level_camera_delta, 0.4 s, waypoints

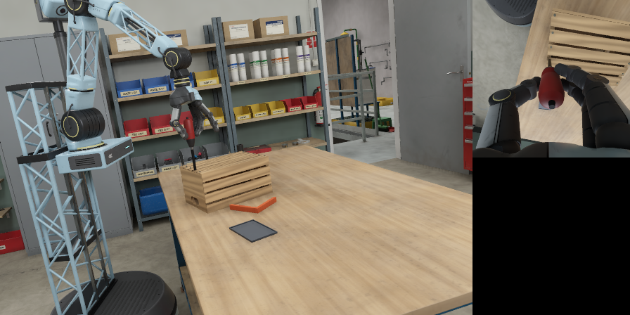R -199 178 1441, 2 100 2, 81 -3 58, 26, tips 0 -27 175, 30 14 178, 0 22 178, -30 95 176. Base. Camera 1250, -3 20 98, 99 13 0

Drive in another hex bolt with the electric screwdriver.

R499505500500500500485t500522491i500482493m500482493r500501500 B500500500
